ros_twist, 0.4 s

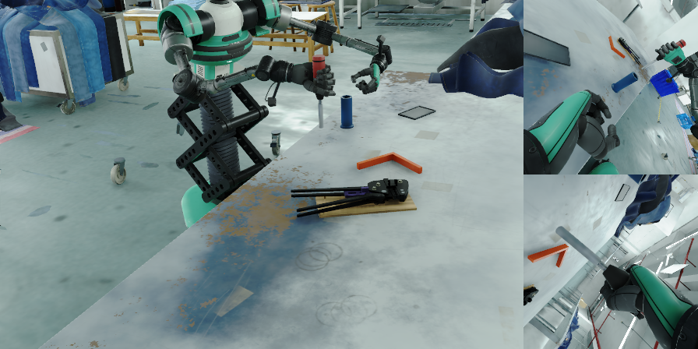R 808 -202 226, 99 -13 -9, 12 98 -17, 0, tips 37 65 101, 19 34 73, 6 32 73, -9 28 70, -21 27 68. L 551 217 84, -45 -86 -22, -87 37 32, 5, tips 18 -33 106, 18 -62 108, 7 -43 74, -10 -40 66, -21 -39 59. Base. Camera 1832 -1408 720, -68 59 -43, 69 72 -9

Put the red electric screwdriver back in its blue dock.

right_twist: {linear: {x: 0.000, y: 0.000, z: 0.000}, angular: {x: 0.00, y: 0.00, z: 0.00}}
right_gripper: {position: 0.000}
right_thumb: {thumb_x: 0.000, thumb_y: 0.000, thumb_z: 0.000}
right_index: {index_x: 0.000, index_y: 0.000, index_z: 0.000}
right_middle: {middle_x: -0.004, middle_y: 0.000, middle_z: 0.000}
right_ring: {ring_x: -0.002, ring_y: 0.000, ring_z: -0.003}
right_little: {little_x: 0.000, little_y: 0.000, little_z: 0.000}
left_twist: {linear: {x: 0.000, y: 0.000, z: 0.000}, angular: {x: 0.00, y: 0.00, z: 0.00}}
left_gripper: {position: 0.004}
left_thumb: {thumb_x: 0.000, thumb_y: 0.000, thumb_z: 0.000}
left_index: {index_x: 0.000, index_y: 0.000, index_z: 0.000}
left_middle: {middle_x: 0.000, middle_y: 0.000, middle_z: 0.000}
left_ring: {ring_x: 0.000, ring_y: 0.000, ring_z: 0.000}
left_little: {little_x: 0.000, little_y: 0.000, little_z: 0.000}
cmd_vel: {linear: {x: -0.001, y: 0.000}, angular: {z: 0.001}}
